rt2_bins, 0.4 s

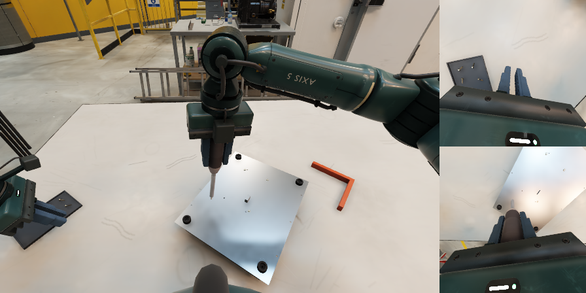R 420 -4 223, -1 8 -100, 18 -98 -8, 30. L 380 366 82, 19 -36 -91, -86 -51 2, 11. Base. Camera 114 -3 518, 76 -3 -65, -3 -100 0

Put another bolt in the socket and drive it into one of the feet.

0 143 113 114 114 128 128 252 166 190 122 175 156 180 228 128 128 128
